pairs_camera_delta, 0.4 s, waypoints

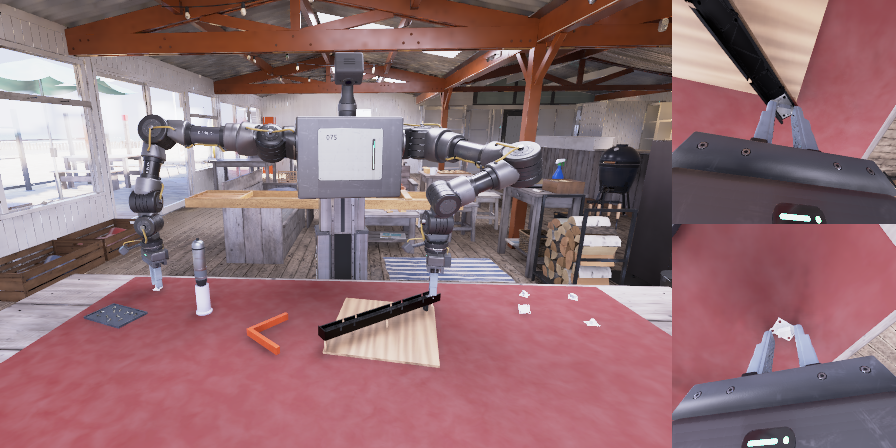R -624 203 1285, 1 97 24, -70 -17 70, 28. L 291 196 1107, 0 97 24, 21 -24 95, 22. Base. Camera 527, 0 -97 -24

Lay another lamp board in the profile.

R: position x=+0 y=+2 z=+1 rotation rx=+0.0 ry=+0.0 rz=+0.1 grip=-3 | L: position x=+0 y=+0 z=+0 rotation rx=-0.1 ry=+0.0 rz=+0.1 | base forward=+0 left=+0 turn_left=+0.0
